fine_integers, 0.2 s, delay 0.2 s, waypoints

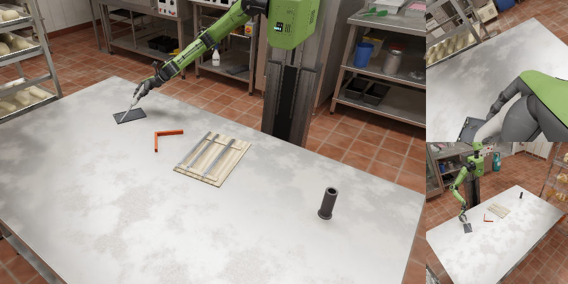R 465 -595 82, 81 -14 -56, -36 -89 -29, 21, tips 16 17 124, 24 52 125, 6 53 125, -10 43 56. Base. Camera 1458 493 845, -68 -43 -59, -54 84 0
46485,-59518,8165,-26105,7104,-14239,2092,1590,1677,12420,2368,5193,12530,573,5345,12549,-1044,4344,5601,0,0,0

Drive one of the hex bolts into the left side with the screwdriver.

46705,-59395,8245,-26122,7112,-14200,625,1692,3751,12016,2120,4051,12045,536,4459,12064,-1031,4247,5573,9,0,-9
